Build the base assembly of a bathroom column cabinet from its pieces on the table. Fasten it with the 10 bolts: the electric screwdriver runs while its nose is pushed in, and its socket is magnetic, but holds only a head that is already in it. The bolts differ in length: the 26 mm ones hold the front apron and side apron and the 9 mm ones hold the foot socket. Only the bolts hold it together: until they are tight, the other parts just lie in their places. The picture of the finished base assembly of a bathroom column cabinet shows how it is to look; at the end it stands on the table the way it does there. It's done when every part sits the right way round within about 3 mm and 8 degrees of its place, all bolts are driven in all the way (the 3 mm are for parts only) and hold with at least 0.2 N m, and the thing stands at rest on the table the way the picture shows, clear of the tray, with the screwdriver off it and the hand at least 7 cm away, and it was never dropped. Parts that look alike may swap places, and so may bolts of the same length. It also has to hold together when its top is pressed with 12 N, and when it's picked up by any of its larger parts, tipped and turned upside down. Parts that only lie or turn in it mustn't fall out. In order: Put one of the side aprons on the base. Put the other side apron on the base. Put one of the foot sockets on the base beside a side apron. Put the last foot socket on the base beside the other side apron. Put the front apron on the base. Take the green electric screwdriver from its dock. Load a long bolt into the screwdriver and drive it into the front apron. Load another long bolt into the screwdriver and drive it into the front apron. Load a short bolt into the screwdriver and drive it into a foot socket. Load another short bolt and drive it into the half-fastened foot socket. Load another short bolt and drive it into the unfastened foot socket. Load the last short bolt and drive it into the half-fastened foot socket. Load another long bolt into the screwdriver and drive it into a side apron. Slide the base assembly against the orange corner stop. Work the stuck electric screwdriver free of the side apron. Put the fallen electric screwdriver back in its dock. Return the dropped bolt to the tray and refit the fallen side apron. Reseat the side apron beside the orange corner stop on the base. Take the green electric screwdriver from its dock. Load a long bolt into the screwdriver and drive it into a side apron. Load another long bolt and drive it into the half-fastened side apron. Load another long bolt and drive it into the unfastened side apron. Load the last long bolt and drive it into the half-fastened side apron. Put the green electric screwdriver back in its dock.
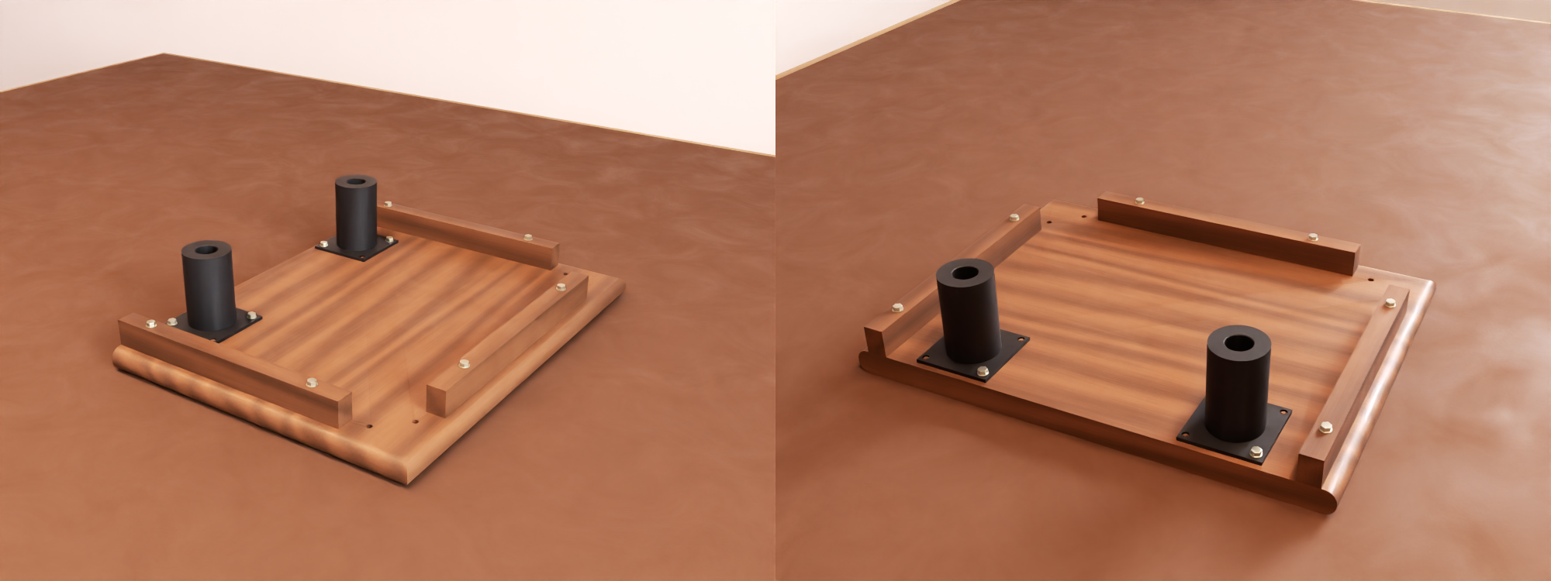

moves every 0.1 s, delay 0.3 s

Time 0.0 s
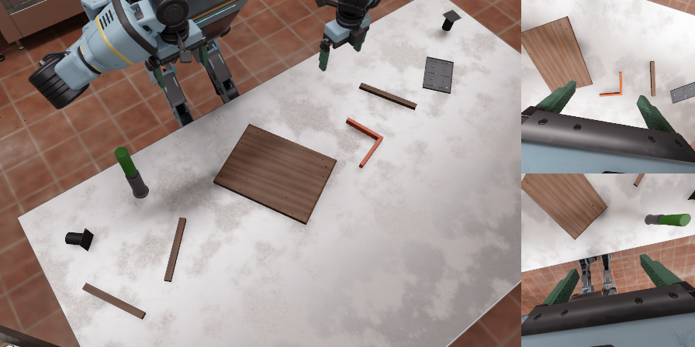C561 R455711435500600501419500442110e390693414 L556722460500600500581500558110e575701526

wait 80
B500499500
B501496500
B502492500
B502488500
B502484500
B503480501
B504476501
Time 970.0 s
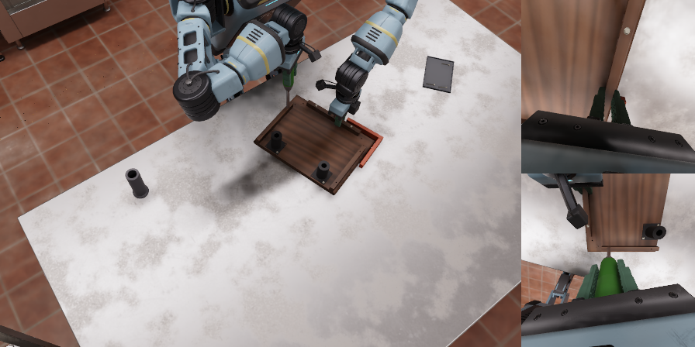C561 R525756471508600499458502409033e464716423 L567795460501600499560501580012e605699513

hold
hold
hold
hold
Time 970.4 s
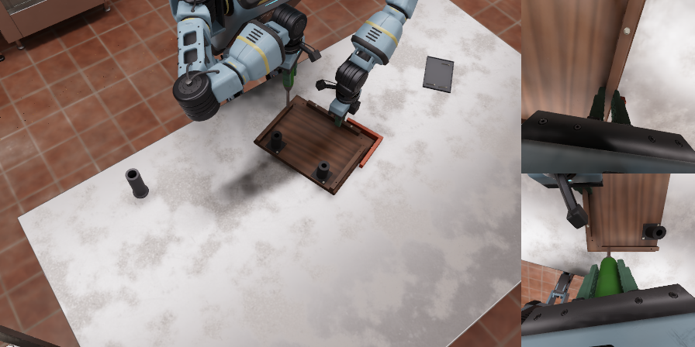C561 R525756471508600499458502409033e464716423 L567795460501600499560501580012e605699514

hold
hold
hold
hold
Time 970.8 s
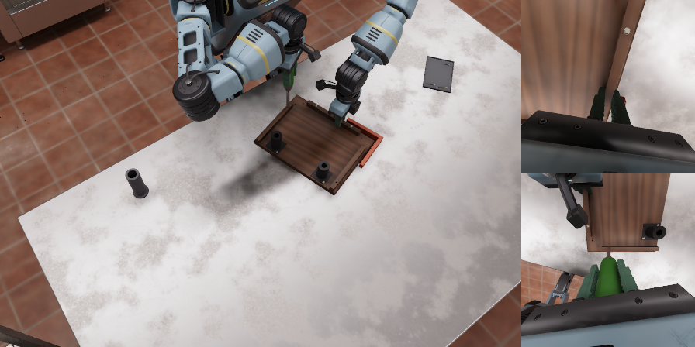C561 R525756471508600499458502409033e464716423 L567795460501600499560501580012e605699514

hold
hold
hold
hold
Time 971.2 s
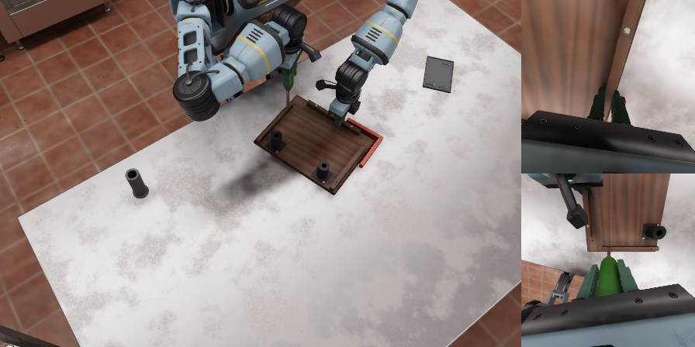C561 R525756471508600499458502409033e464716423 L567795460501600499560501580012e605699514

hold
hold
hold
hold
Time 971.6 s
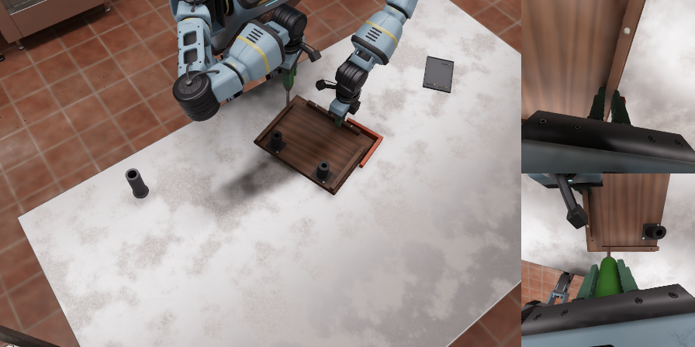C561 R525756471508600499458502409033e464716423 L567795460501600499560501580012e605699514

hold
hold
hold
hold
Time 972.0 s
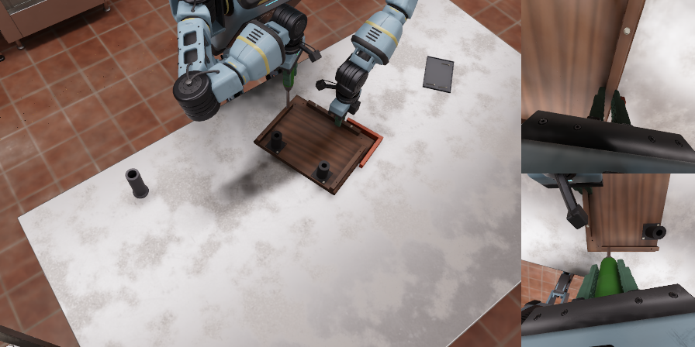C561 R525756471508600499458502409033e464716423 L567795460501600499560501580012e605699514

hold
hold
hold
hold
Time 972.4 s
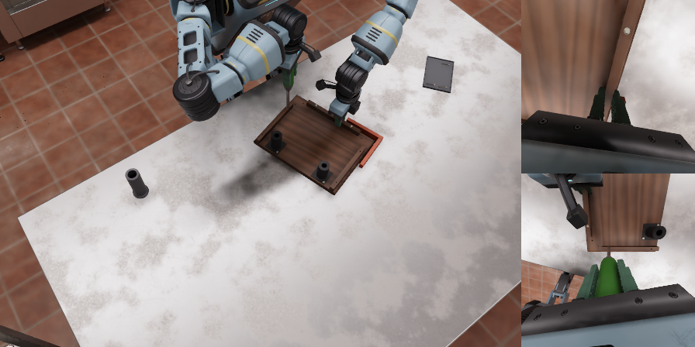C561 R525756471508600499458502409033e464716423 L567795460501600499560501580012e605699514

hold
hold
hold
hold
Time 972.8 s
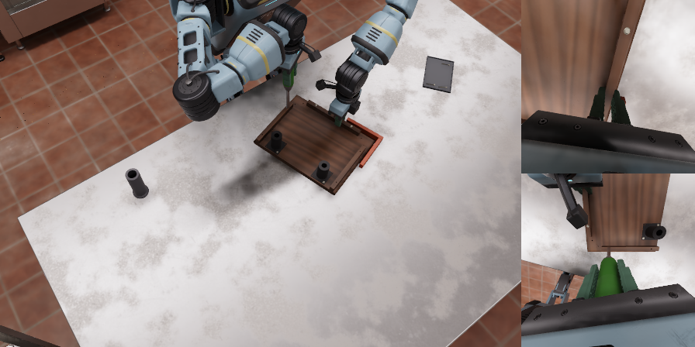C561 R525756471508600499458502409033e464716423 L567795460501600499560501580012e605699514

hold
hold
hold
hold
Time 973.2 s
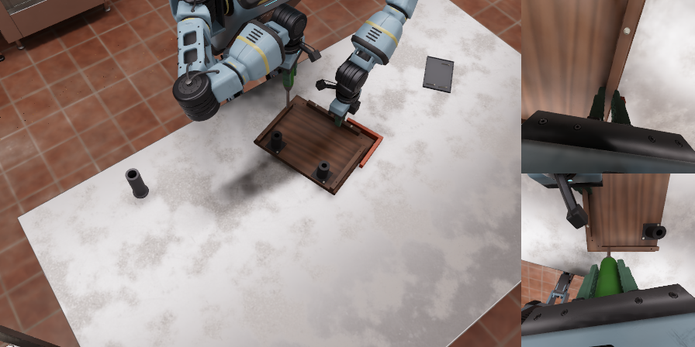C561 R525756471508600499458502409033e464716423 L567795460501600499560501580012e605699514

hold
hold
hold
hold
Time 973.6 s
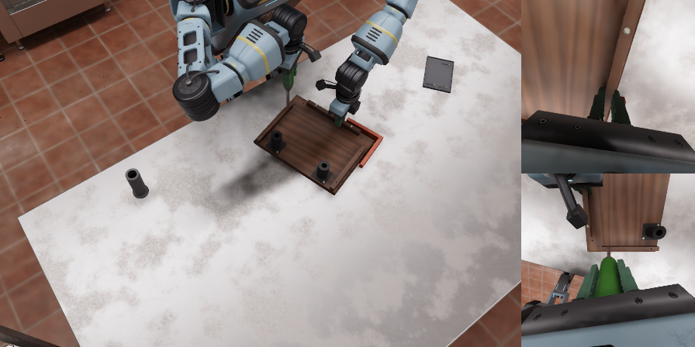C561 R525756471508600499458502409033e463716423 L567795460501600499560501580012e605699514

hold
hold
hold
hold
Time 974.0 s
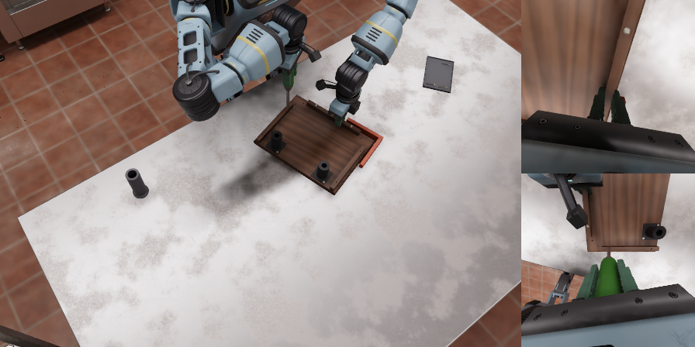C561 R525756471508600499458502409033e464716423 L567795460501600499560500580012e605699514

hold
hold
L502501502
R502499499 L503501502
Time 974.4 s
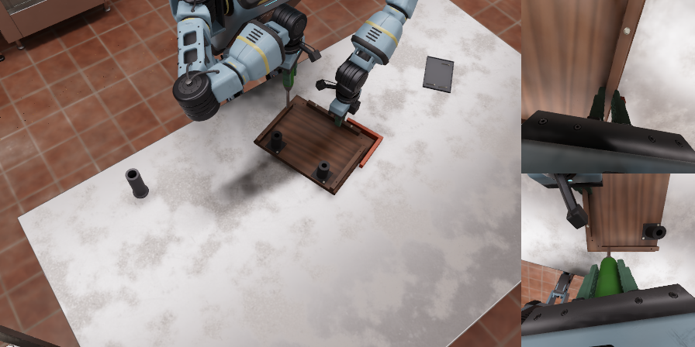C561 R525756471508600499458502409033e464716423 L567795460501600499560501580012e605699514

R503499499 L504501503500498500500
R503499499 L505501503
R504499498 L506500504
R504499498 L506500504501498500500
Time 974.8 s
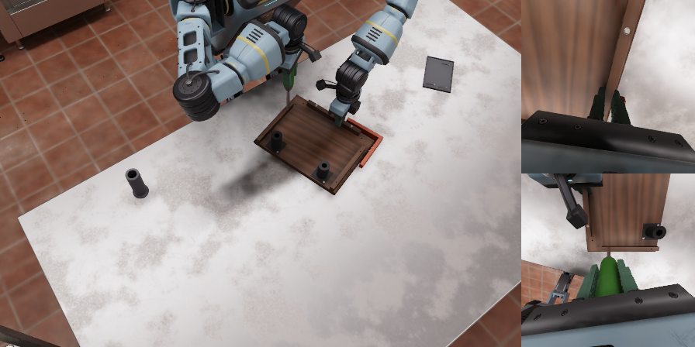C561 R526756471508600499458502409033e464716423 L568795460501600498560501580012e606699514

R504499498 L506500504501498500500
R504499499 L506500503501498500500
R505499499 L507500503
hold
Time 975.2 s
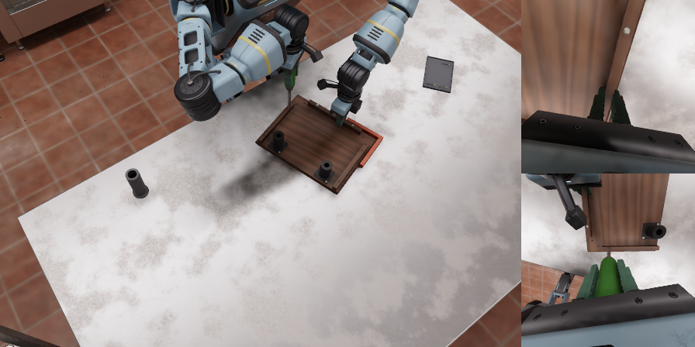C561 R527756471508600499458502409033e465716423 L569795461501600498559501581012e606699514

R504500498
L506500502500498499500
hold
hold
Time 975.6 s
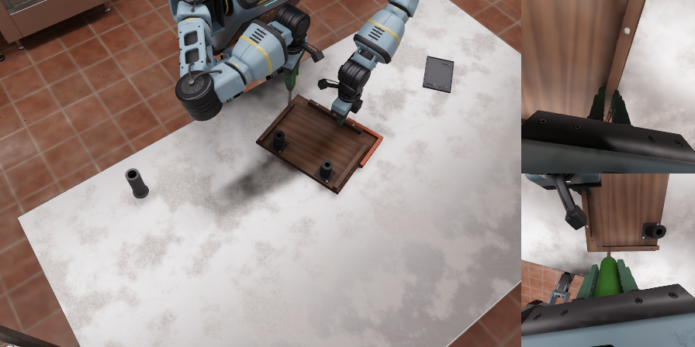C561 R527756471507600499458502409033e465716423 L569795461500600499559501581012e607699515

hold
hold
hold
hold
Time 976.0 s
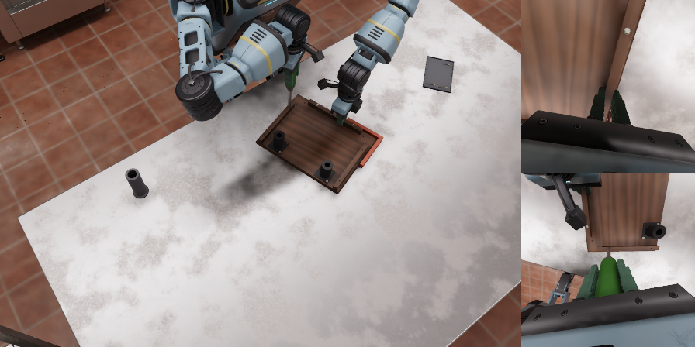C561 R527756471507600499458502409033e466716423 L569795461500600499558501581012e607699515

hold
hold
hold
hold
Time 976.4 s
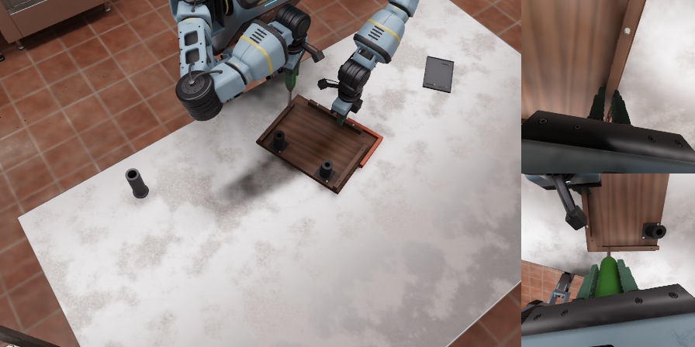C561 R527756471507600500458503409033e466716423 L569795461500600499558501581012e607699515

hold
hold
hold
L506500501
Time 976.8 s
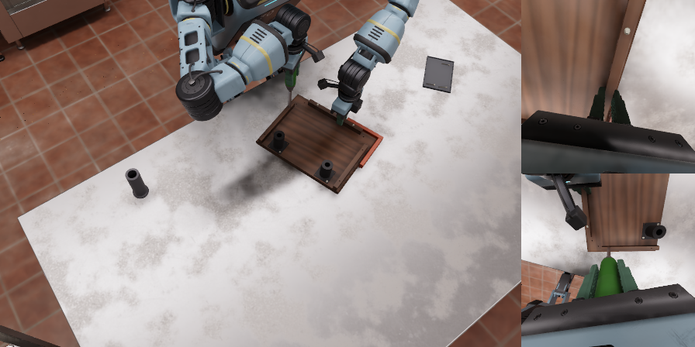C561 R527756471507600499458502409033e466716423 L569795461500600498558501581012e607699515

hold
hold
hold
hold
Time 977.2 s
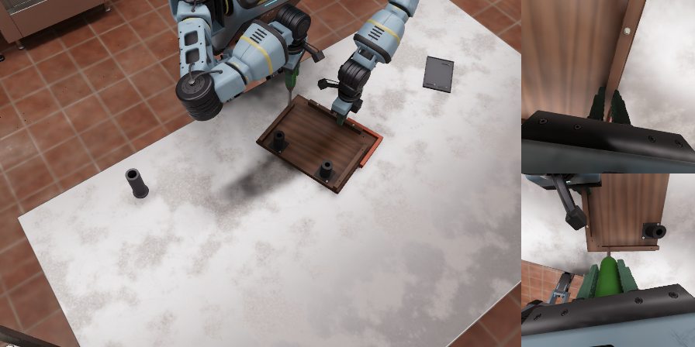C561 R527756471507600499458502409033e466716423 L569795461500600499558501581012e607699515

hold
hold
hold
hold
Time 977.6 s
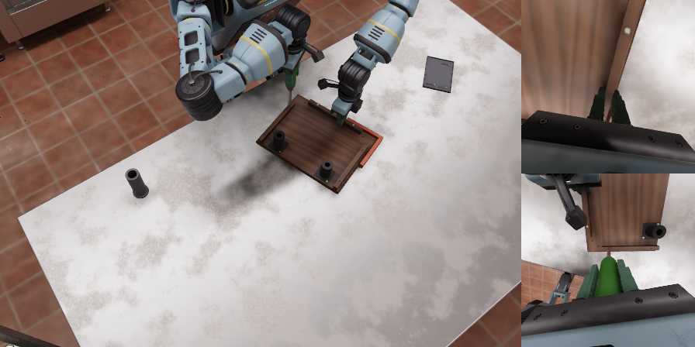C561 R527756471507600499458503409033e466716423 L569795461500600499558501581012e607699515

hold
hold
hold
hold
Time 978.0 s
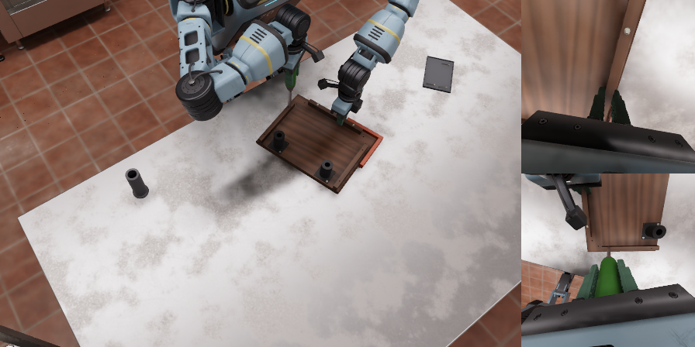C561 R527756471507600499458502409033e466716423 L569795461500600499558501581012e607699515

hold
hold
hold
hold
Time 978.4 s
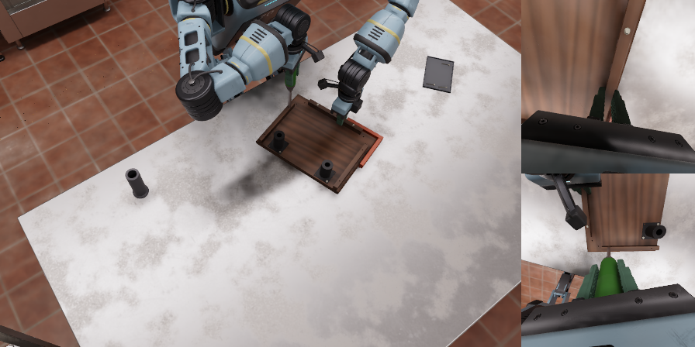C561 R527756471507600499458503409033e466716423 L569795461500600499558501581012e607699515

hold
hold
hold
hold
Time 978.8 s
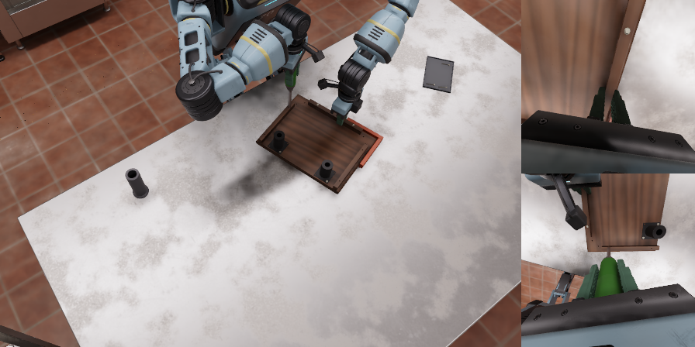C561 R527756471507600499458503409033e466716423 L569795461500600499558501581012e607699515

hold
hold
hold
hold
